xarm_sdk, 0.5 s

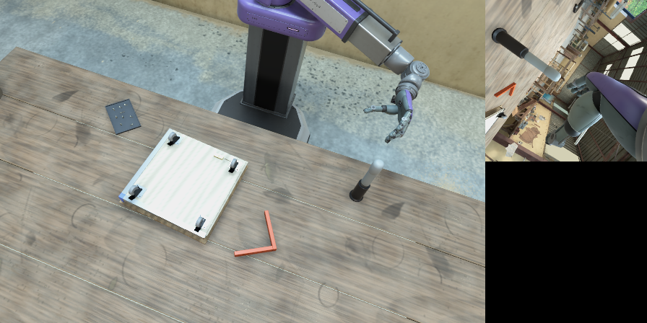R 479 476 259, 68 -73 -11, 73 68 -4, 93, tips 15 -10 122, 21 103 119, 4 105 123, -13 105 119, -28 101 98. Base. Camera 1275 283 1107, -51 -14 -85, -35 94 5
arm.set_servo_cartesian([478.7, 476.3, 259.5, -158.4, 83.1, 154.7])
arm.set_gripper_position(850)
arm.move_thumb(15.4, -10.2, 122.1)
arm.move_index(21.3, 103.4, 119.0)
arm.move_middle(3.9, 105.2, 123.0)
arm.move_ring(-12.6, 105.3, 119.2)
arm.move_little(-28.4, 101.5, 98.4)
base.move(0.0, 0.0, 0.0)

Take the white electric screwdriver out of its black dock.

arm.set_servo_cartesian([481.0, 530.1, 216.1, -135.2, 82.6, 179.2])
arm.move_thumb(15.4, -10.1, 122.1)
arm.move_index(21.3, 103.5, 119.4)
arm.move_middle(3.8, 105.4, 123.0)
arm.move_ring(-12.6, 104.5, 119.8)
arm.move_little(-28.8, 101.3, 98.1)
